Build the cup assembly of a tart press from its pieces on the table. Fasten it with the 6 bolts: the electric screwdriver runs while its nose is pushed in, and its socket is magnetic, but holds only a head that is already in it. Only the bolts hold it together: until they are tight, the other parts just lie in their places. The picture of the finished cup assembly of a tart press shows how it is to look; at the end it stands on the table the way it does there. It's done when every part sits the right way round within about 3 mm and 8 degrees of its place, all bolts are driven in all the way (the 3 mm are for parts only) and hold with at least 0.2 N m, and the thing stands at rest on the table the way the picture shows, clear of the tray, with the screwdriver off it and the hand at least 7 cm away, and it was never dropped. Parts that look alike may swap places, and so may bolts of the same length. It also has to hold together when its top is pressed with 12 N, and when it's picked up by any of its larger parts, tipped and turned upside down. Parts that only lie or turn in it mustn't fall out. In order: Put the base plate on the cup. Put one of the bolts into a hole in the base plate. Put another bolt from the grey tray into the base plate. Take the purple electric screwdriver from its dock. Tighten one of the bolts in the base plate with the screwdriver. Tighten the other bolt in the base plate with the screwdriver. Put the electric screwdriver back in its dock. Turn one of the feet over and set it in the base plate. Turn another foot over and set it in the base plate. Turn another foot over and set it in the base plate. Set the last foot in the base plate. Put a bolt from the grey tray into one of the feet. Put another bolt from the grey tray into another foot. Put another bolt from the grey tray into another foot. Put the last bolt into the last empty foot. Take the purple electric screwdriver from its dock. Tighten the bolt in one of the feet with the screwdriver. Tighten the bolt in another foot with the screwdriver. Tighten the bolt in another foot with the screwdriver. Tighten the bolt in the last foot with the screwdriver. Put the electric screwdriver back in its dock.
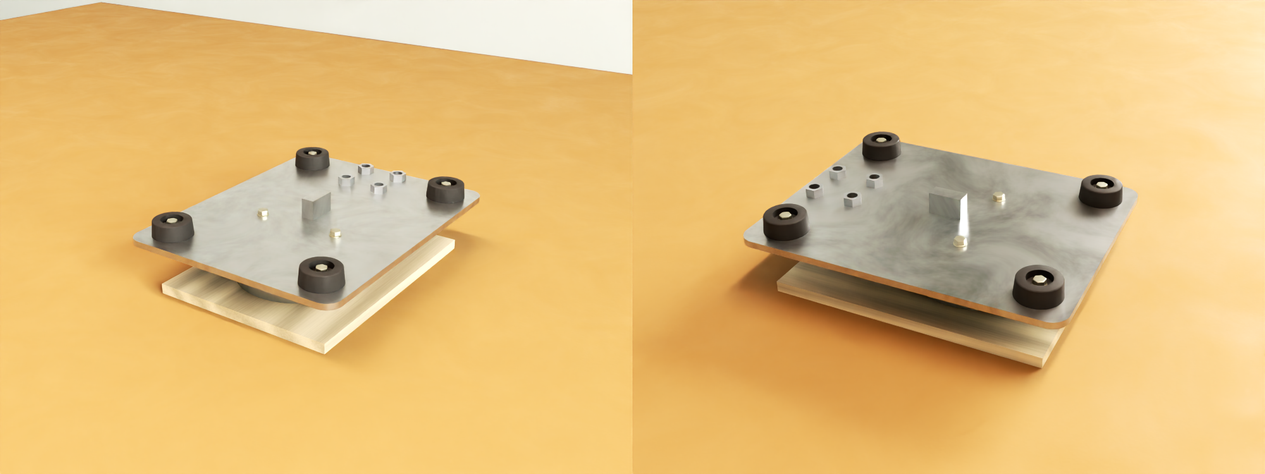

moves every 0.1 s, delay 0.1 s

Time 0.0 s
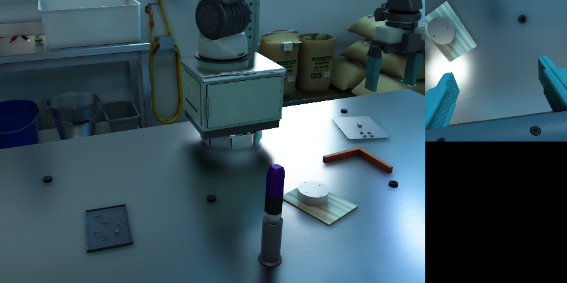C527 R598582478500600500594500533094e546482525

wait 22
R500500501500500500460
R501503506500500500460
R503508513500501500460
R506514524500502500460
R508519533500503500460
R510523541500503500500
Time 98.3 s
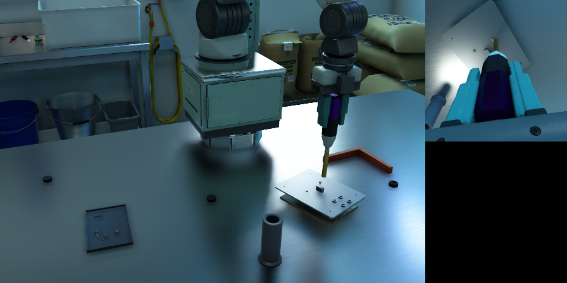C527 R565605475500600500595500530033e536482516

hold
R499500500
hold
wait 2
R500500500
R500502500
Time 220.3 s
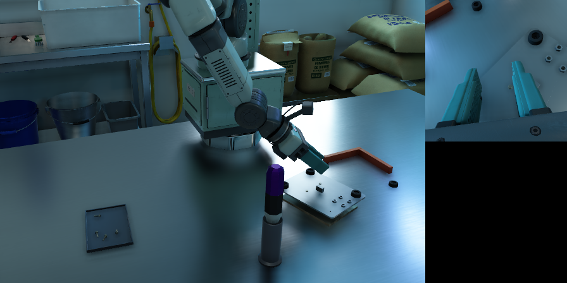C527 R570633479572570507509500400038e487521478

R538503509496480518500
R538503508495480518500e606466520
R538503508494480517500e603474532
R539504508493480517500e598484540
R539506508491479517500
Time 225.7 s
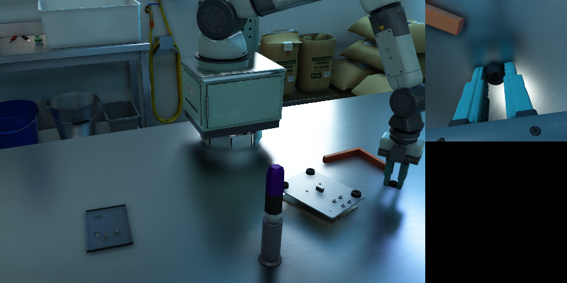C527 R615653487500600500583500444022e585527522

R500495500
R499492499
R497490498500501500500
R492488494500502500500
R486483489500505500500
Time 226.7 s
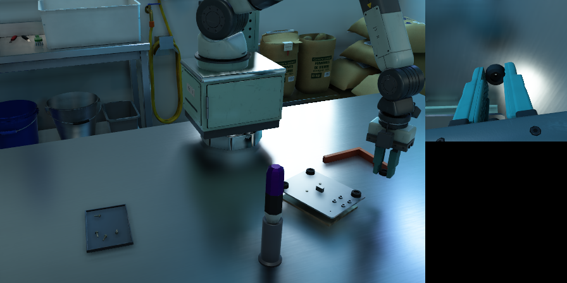C527 R600636475501600500572499431022e574512517

R461489469500511501500
R461493469500510500500
R460497469500510500500
R459500468500511500500
R460501468500511500500
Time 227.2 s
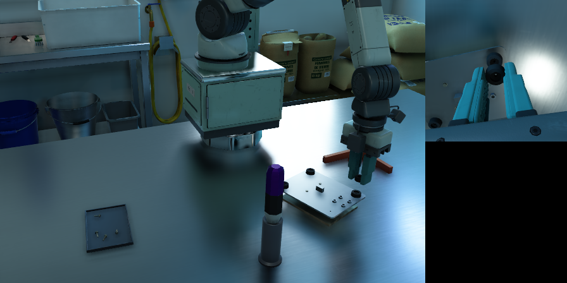C527 R579633459500600500558500419022e564510506

R460502469500510500500
R465504473500508500500
R473506479500507500500
R481506485500505500500
R490505492499503500500
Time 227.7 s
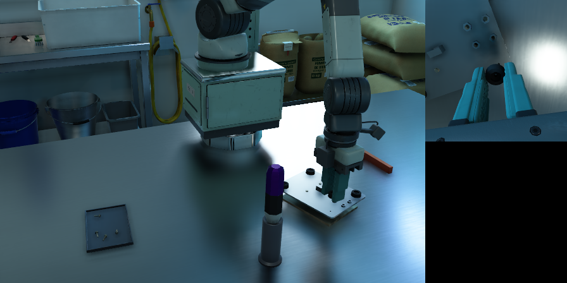C527 R563635447501600500546500411022e556512496

hold
hold
hold
hold
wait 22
R501503500
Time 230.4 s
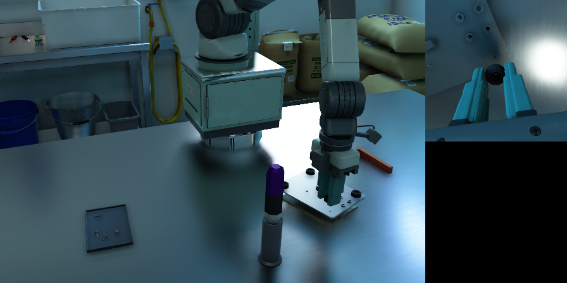C527 R562636446501600500545499411022e556513496

R504510501
R505516502
R504517502
R502514501
R501507500
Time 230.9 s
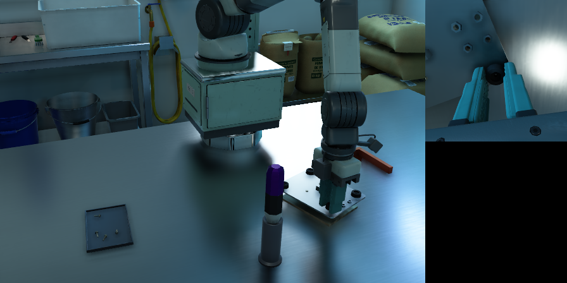C527 R563643446500600500545499411022e557518494

hold
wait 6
R500501500
R500502500
R500502500501500500515
R500500500501500500512
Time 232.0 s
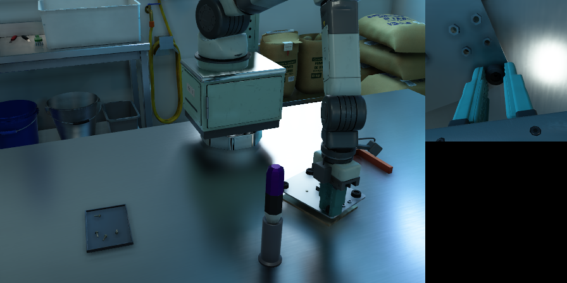C527 R563644446501600500545499411022e557518494

hold
hold
hold
R500499500
hold
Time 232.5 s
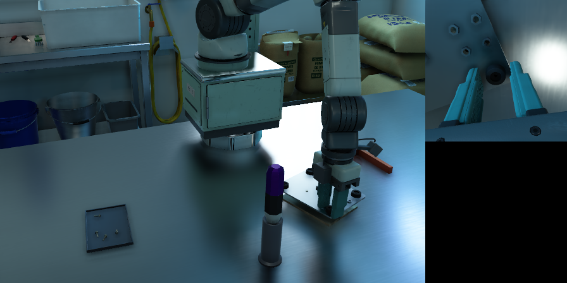C527 R563644446501600500545500411034e557518493

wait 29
R500499500
R500495500
R499492500
R497490500500502499500
R492489500501504498500
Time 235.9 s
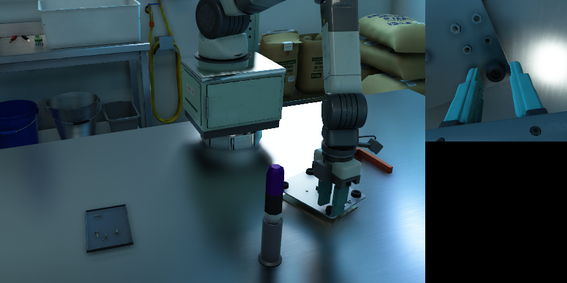C527 R563641446501600500545500411034e556516494

R482487500502508495500
R470487500503512493490
R459489499504516490500
R452493499504518488500
R450496499503518487500
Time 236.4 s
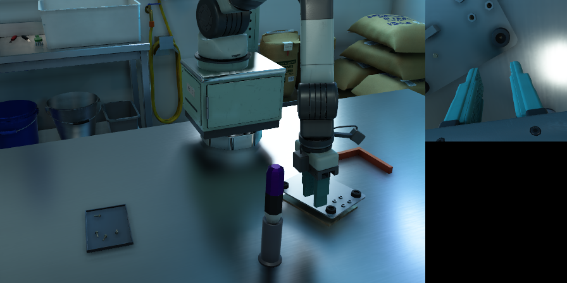C527 R549635446513599503526500403024e537508488

R450497498502518487500
R448498497502519487500
R448499497501519487500
R447499496500519487500e428502497
R448499495499518487500
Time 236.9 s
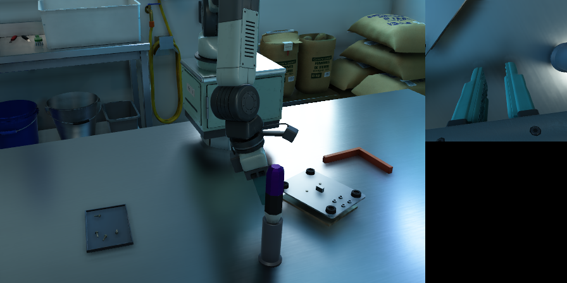C527 R523634446536593497493500400024e502507484

R447499495498518487500
R449499496497518488500
R448499496496519488500
R446498496495519488500
R446497495494518488500
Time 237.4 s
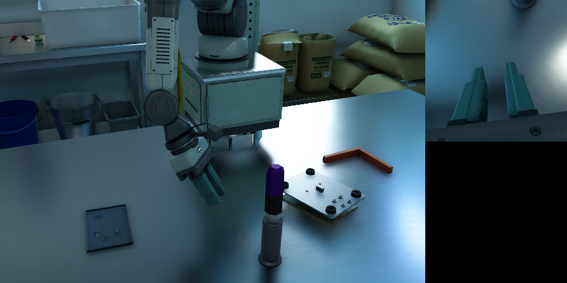C527 R496633444552583478461500408024e470511490

R447498495494518489500
R446500494493519489500
R445503494492519489500
R446505494491519490500
R446507494491519491500
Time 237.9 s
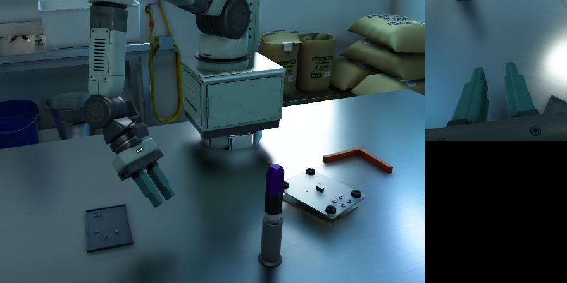C527 R468633441555567450433500426024e447520501

R446511495490520491500
R447514495489519492500
R452517496490518493500
R460517496491515495500
R470515497493512496500
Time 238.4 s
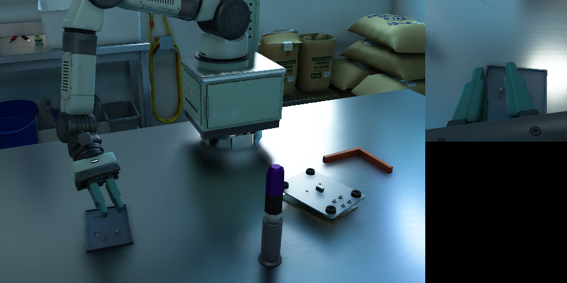C527 R442640439542549424413500451024e431538512

R482511498495508498500
R492506499
R497502500
hold
hold
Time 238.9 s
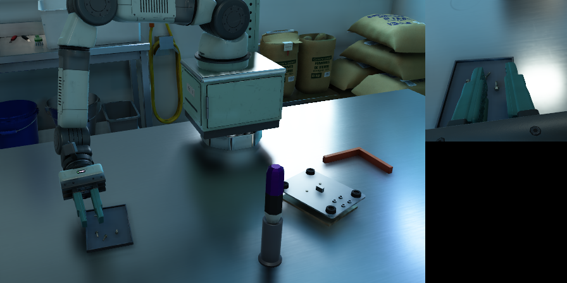C527 R435644438536544418408500460024e428543515

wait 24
R501501500500500500487
R502503499
R502505498
R502506498
R502506498
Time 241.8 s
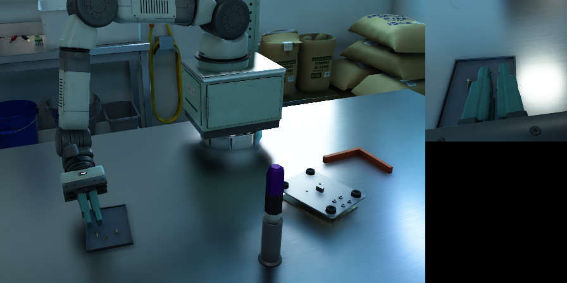C527 R435646438536544418408500460011e428544514

R502506499
R501506499
R500506500
R500505500
hold
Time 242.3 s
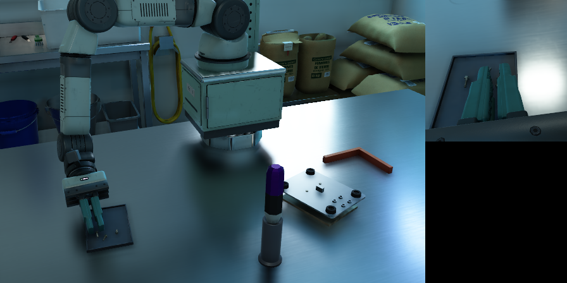C527 R436648438536544418408500460011e428547514

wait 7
R500501500
R500502500
R500502500500500500489
hold
hold
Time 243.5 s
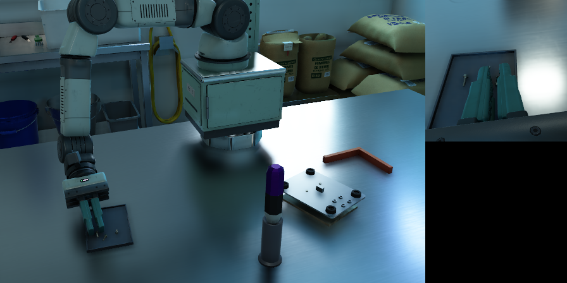C527 R436649437536544418408500460007e428548514

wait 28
R500499500
R500496500
R502492500
R505490500502498500500
R514488502504494502500
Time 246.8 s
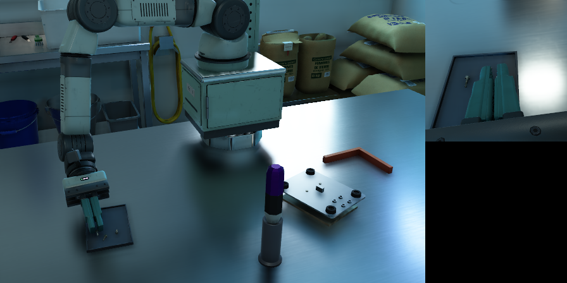C527 R436647438536544418408500460006e429545513

R525486503507490504500
R537486504510486506500
R546490505512482508500
R554494505513480510500
R554496506513481510500
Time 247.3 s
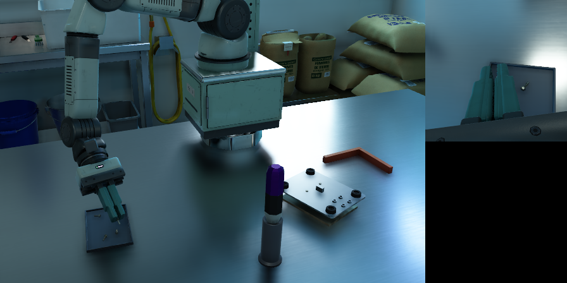C527 R453641439548560436420499440006e441529503

R556496506512481511500
R554497507511481512500
R556498507510480513500
R553498507509481513500
R554498507508481514500
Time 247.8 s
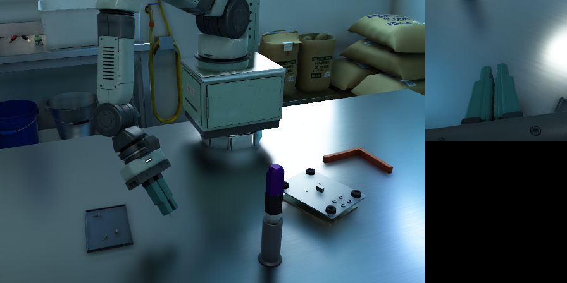C527 R482640442550580467445500417006e465516490

R553498506507481514500
R550498506506481515500
R552497506506481515500
R550497505504482515500
R550497504503481516500
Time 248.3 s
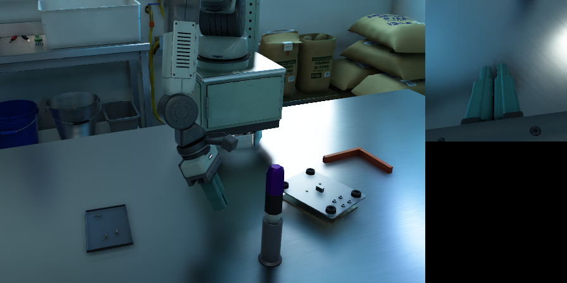C527 R508638445534594491475500403006e499508483

R552497504502481516500
R552498503501481516500
R551498503499481516500
R550497502498481516500
R551496502498481516500
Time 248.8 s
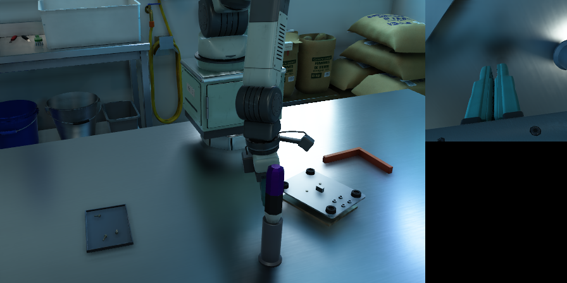C527 R535637447508600500509500400006e540509489

R550496502497482515500
R547496502496483514500
R544496500495483513500
R534497500496487510500
R525498500497491507500
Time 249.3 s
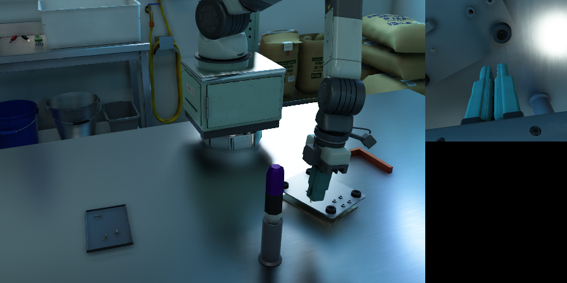C527 R558635447483598493540500408006e569516506

R513499500498495503500
R505500500499498501500
hold
hold
R500500500
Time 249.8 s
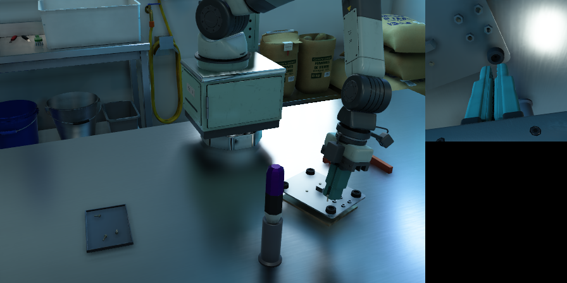C527 R563634447479597490545500411006e572518508

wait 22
R502502500
R506507502
R508512503
R507514503
R504512502
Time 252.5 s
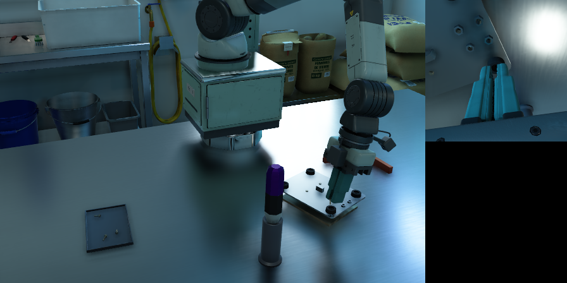C527 R566638447479597490545500411006e573521508

hold
hold
hold
R500500500
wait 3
R500501500
R500502500
R500503500
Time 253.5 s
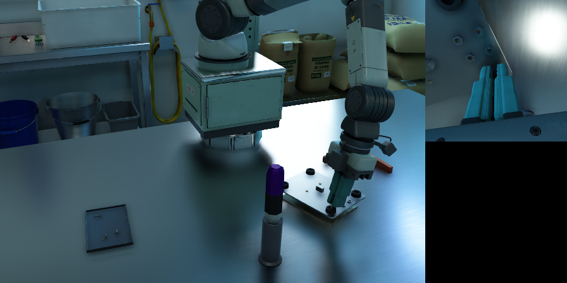C527 R566640448479597490545500411006e574522508

hold
R500502500
hold
R500502500
hold
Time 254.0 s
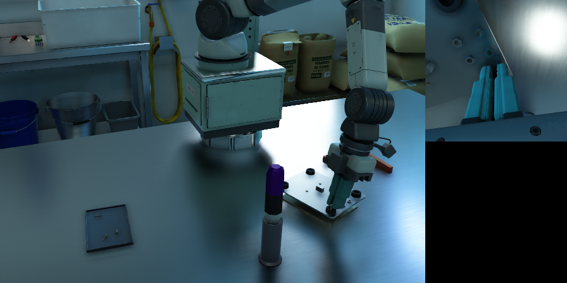C527 R566641448479597490545500411006e574523507

R500502500
hold
R500502500
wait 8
R500501500
R500500500
hold
R500500500500500500514
R500500500500500500513
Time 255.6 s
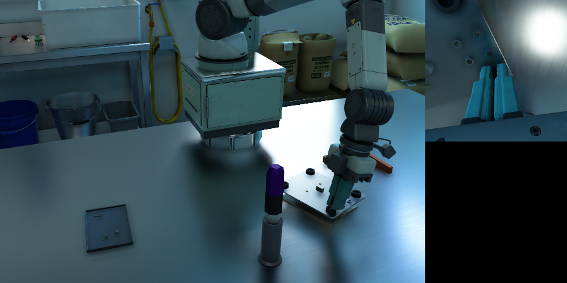C527 R566642448479597490545500411008e574523507

hold
hold
hold
hold
hold
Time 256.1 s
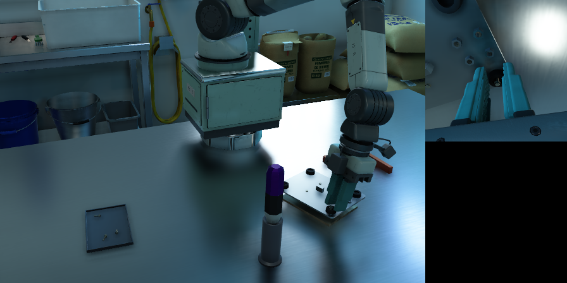C527 R566642448479597490545500411019e574523507

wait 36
R500498500
R500495500
R499491500500499500500
R497490500501497499500
R490490501502493497505
R481490501503488494500
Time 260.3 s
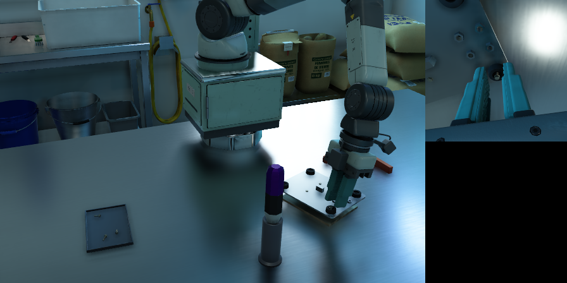C527 R565638448481598490547500412019e571518507

R472492502505483492500
R463494502508478491500
R458497503510475491500
R456498503510475491500
R456498504511475491500
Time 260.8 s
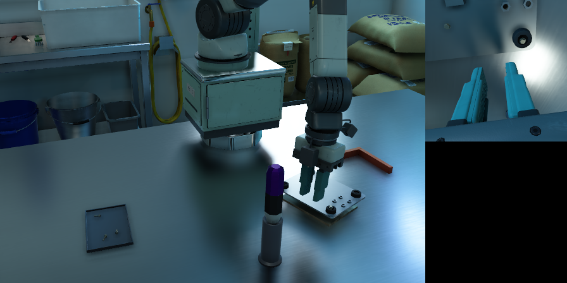C527 R548635449497600498575500434024e542507492

R454499504512475492500
R455499505512475494500
R454500506513475496500
R453499506514475497500
R453499506514475497500
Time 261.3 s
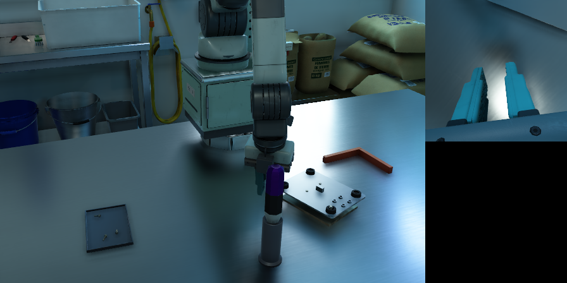C527 R525635452505598520596500473024e517508483

R452499505514475498500
R450499505513475500500
R450499505513475502500
R450499504514475503500
R450499504514475504500
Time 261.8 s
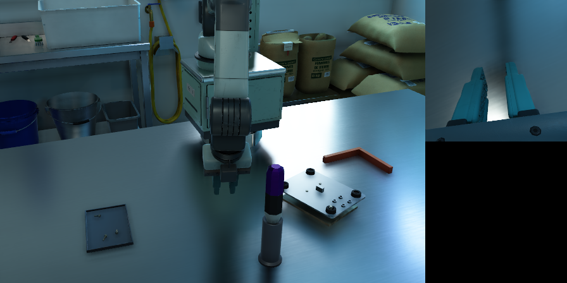C527 R500634455492590543598500518024e507516478

R450499503513475505500
R449499502512475506500
R450500502511475507500
R450501501510475509500
R450503500510474510500
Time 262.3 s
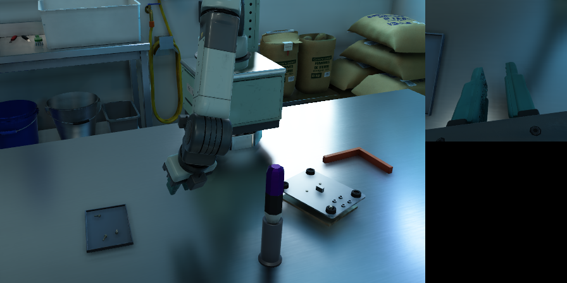C527 R473633457463577552581499559024e506524474

R452505499509475510500
R452507499508474511500
R453510498507474512500
R454513498506474513500
R458516498505475512500
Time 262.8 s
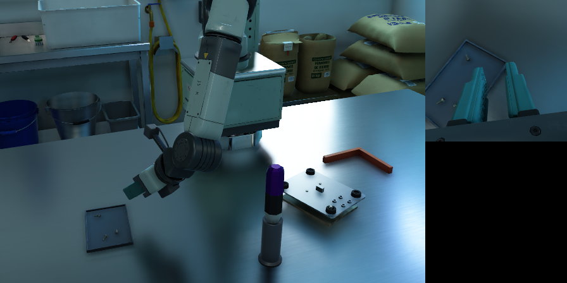C527 R448637457429559538547500588024e512534471

R464517497503478511500
R472515497502482509500
R481511498500487507500
R489508499500491504500
hold
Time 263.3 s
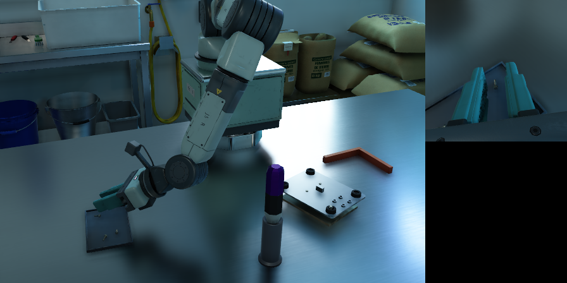C527 R433644456412544515517500599024e521549469

hold
R501500499499500500500
R500500500
R500500500
hold
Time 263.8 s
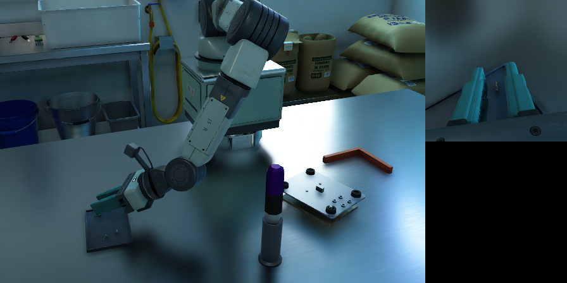C527 R432644456411544514515500599024e522549469

hold
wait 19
R500501500500501500487
R499505499500502500500
R497509498500504500500
R497511498
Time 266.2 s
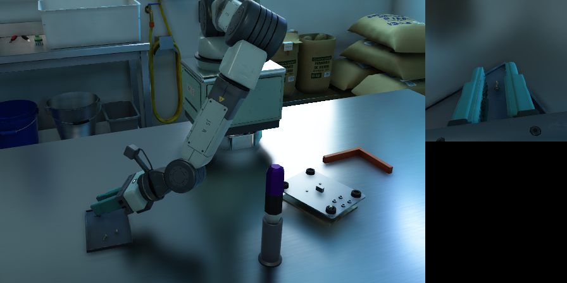C527 R432646455412544516518500598011e519551469

R498509499
R500506500
R500502500
hold
hold
hold
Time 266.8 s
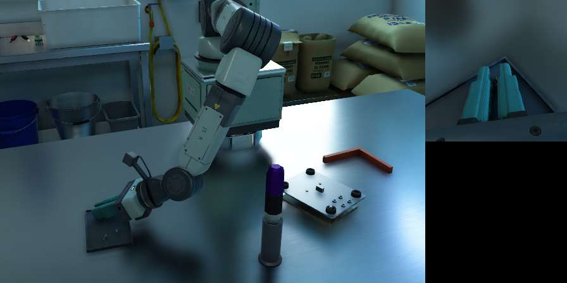C527 R431649455412544517519500598011e518553469

hold
hold
R500501500
R500502500
hold
R500502500500501500489
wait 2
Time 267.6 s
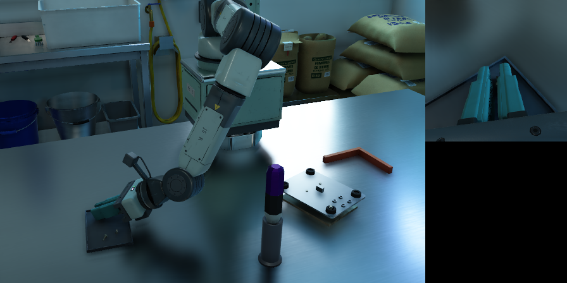C527 R431649455412543518520500598010e518553469

hold
R500501500
hold
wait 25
R500498500
R501495500
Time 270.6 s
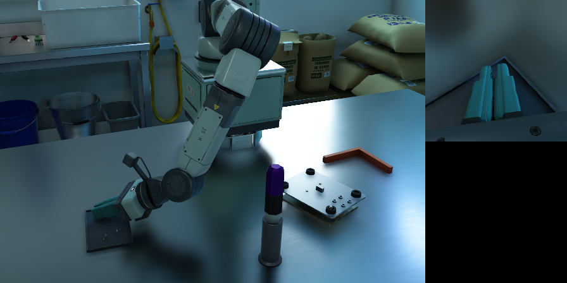C527 R431649455412544518520500598006e518553469

R503492501500500499500
R507491502500501497500
R516488503499503493500
R526486505498506490500
R538486509496509486500
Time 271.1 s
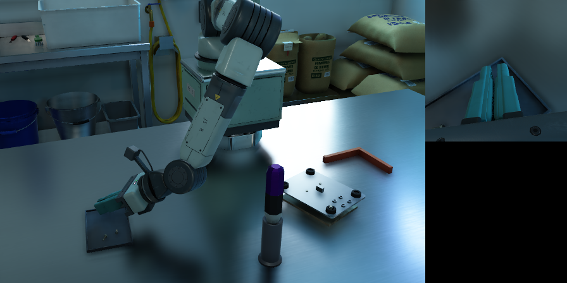C527 R436644456415550519522500597006e518542470

R548490511495511483500
R553493512495511481500
R555495512494511481500
R556497511493511481500
R556498510493511482500
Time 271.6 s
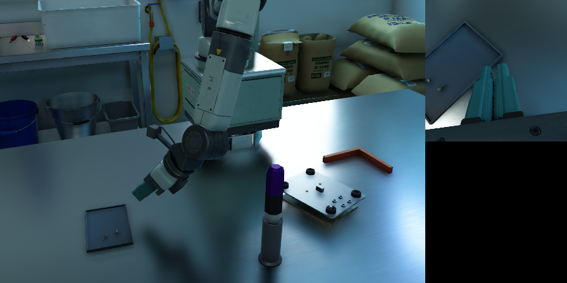C527 R461640461438574526539501592006e514521476

R558498510492511482500
R558498511491511482500
R557498511490511483500
R557497510490511483500
R557497509489510483500
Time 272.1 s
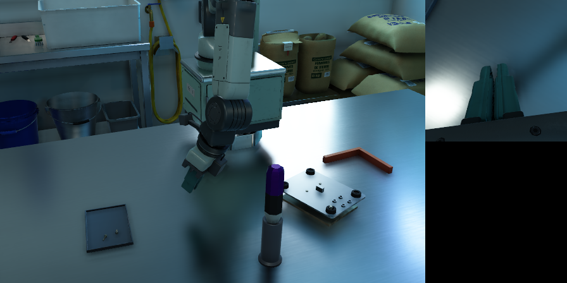C527 R490639466468592521556501583006e512507483

R557498509489510484500
R558497508488511484500
R557496507488511485500
R557496507487511485500
R555496508487510486500
